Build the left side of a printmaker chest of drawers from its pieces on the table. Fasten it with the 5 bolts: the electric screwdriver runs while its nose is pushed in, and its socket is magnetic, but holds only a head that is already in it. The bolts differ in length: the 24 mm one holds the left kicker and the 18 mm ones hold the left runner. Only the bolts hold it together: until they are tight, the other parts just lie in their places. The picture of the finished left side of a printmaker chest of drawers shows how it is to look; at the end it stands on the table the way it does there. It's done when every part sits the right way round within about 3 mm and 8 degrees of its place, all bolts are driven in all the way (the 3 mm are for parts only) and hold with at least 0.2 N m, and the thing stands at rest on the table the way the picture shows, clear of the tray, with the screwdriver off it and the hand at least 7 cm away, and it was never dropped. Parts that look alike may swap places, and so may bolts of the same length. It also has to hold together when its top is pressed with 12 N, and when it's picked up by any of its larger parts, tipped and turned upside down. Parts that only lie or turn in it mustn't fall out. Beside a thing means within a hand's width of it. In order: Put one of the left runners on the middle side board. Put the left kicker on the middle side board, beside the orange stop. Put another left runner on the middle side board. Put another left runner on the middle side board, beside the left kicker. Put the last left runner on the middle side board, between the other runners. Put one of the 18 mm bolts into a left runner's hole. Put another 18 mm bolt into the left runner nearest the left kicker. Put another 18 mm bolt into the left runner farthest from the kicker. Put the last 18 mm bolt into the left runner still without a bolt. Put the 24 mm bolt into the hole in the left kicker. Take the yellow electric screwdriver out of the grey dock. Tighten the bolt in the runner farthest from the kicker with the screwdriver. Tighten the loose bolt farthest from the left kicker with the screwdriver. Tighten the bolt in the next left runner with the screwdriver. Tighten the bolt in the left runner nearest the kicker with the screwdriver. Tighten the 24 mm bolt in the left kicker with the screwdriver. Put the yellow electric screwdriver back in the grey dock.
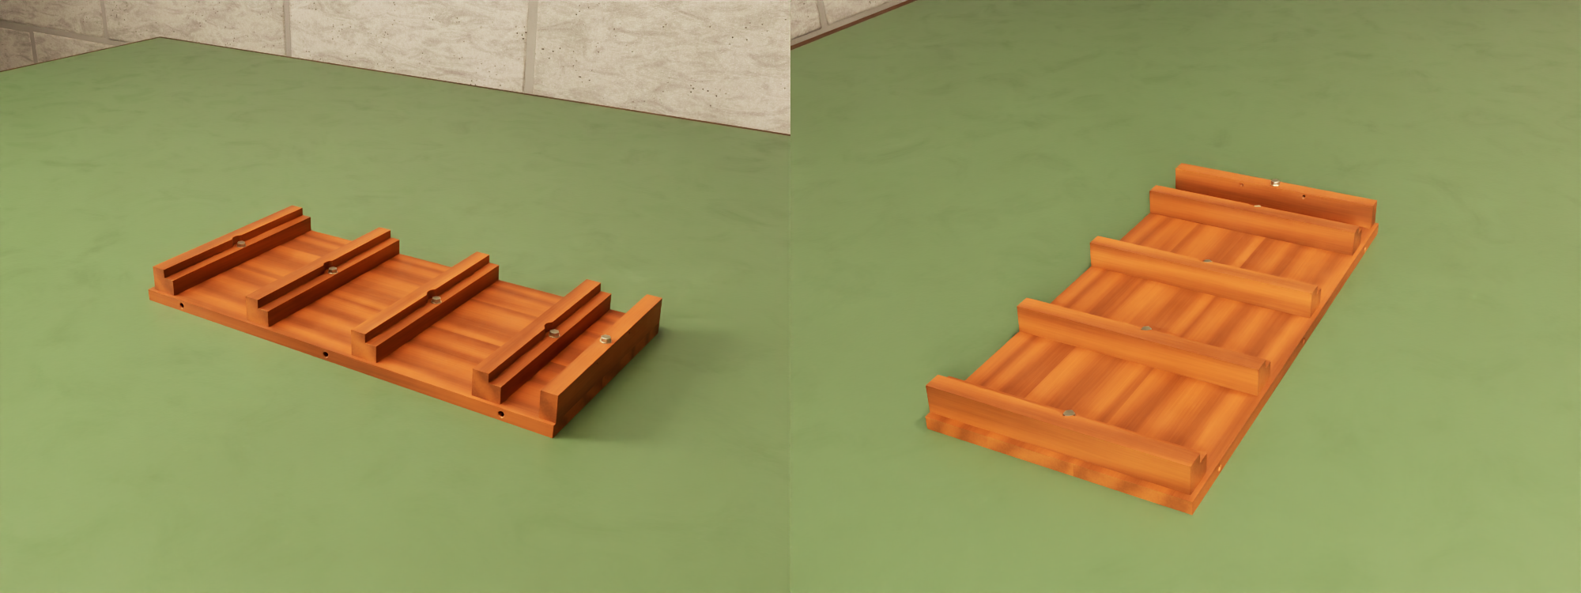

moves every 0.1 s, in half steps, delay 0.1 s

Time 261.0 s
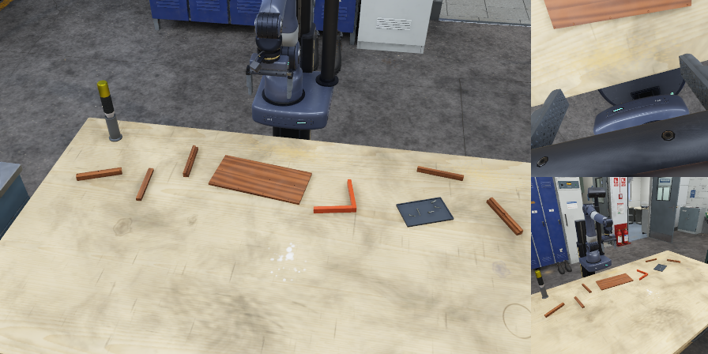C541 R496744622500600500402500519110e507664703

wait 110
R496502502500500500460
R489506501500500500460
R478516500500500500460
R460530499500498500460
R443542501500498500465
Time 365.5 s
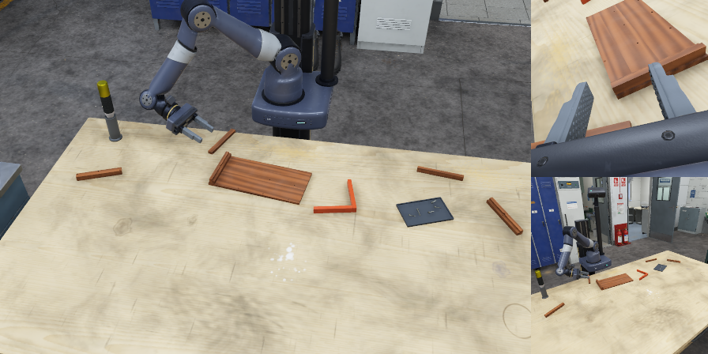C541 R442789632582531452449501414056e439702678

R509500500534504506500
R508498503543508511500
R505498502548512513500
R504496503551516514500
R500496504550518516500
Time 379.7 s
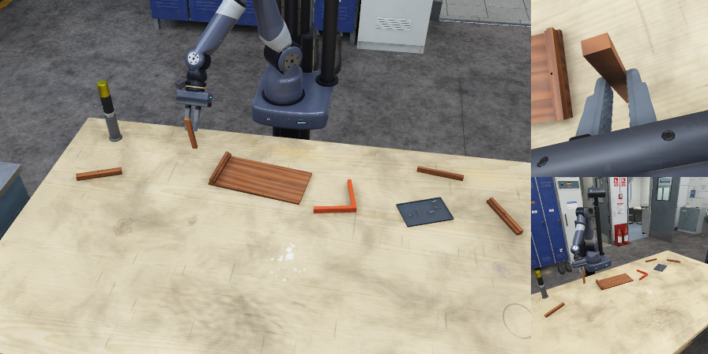C541 R429784631487580442403500523016e482669690

R488506488474494506500
R489510492478494506500
R489514496485498505500
R494514496
R497514499
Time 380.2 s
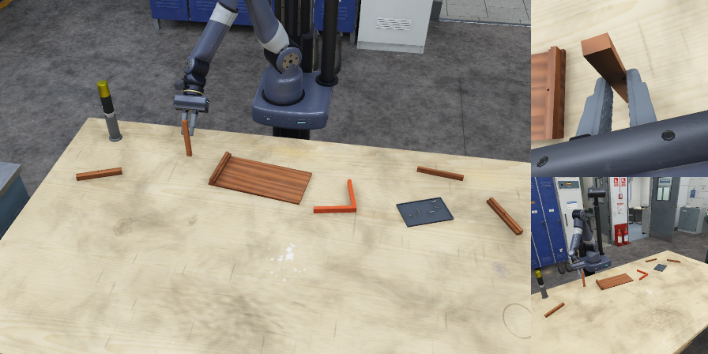C541 R426787629486568428402500519016e472673689

R500510500
hold
hold
hold
hold
R500500500
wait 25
R503502501
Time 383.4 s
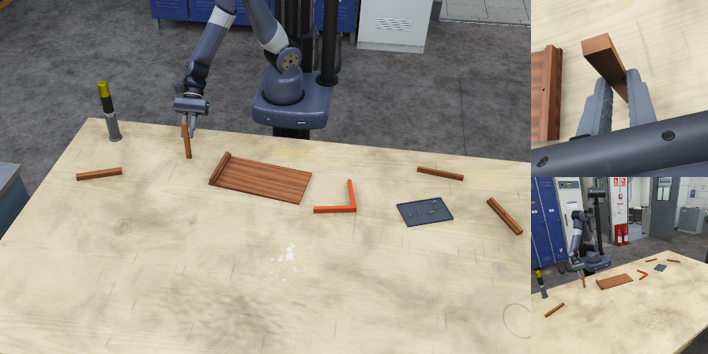C541 R425789628486567428402500519016e469674688

R503504501
R500504500
R500504500
hold
hold
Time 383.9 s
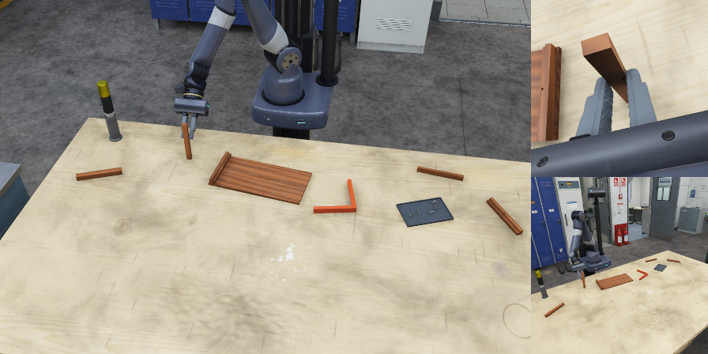C541 R426790628486567428402500519016e469675687

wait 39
R501502502
hold
hold
hold
hold
hold
hold
hold
hold
hold
hold
hold
hold
hold
hold
hold
hold
hold
hold
hold
hold
hold
hold
hold
hold
hold
hold
hold
hold
hold
hold
hold
hold
hold
hold
hold
hold
R500500500498500501531
hold
hold
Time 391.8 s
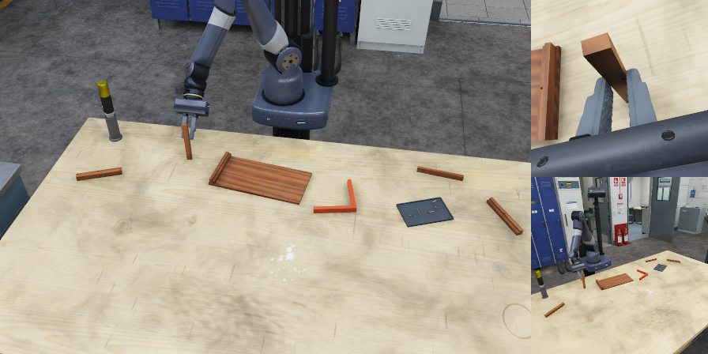C541 R426790629486567427402499519019e468675687

hold
hold
hold
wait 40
R500498500500498500500
R500498500500494500500
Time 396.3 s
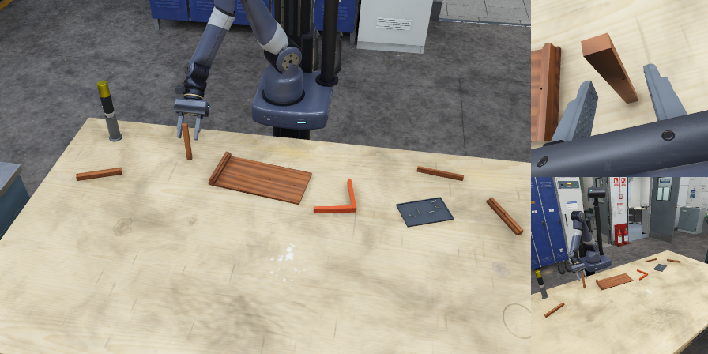C541 R426790629486567427402499519047e468675687

R502500499500492500500
R502500499497484499500
R500498500496476500500
R498500501496470500500
R500500500496466500500
